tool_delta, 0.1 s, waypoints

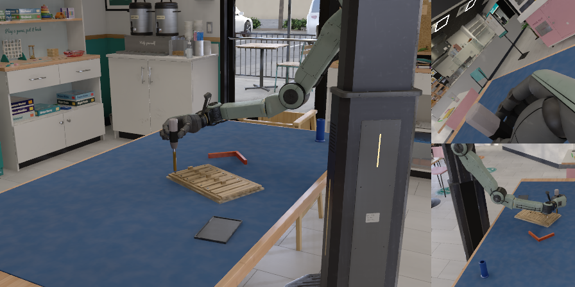R -157 464 1717, -13 18 -97, -98 9 15, 23, tips 16 35 148, 30 76 150, 8 78 150, -14 52 67. Base. Camera 637, 0 28 96, 100 1 0

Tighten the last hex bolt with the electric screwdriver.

R495500501500500501485t507539484i498480493m499480491r500500500 B500500500
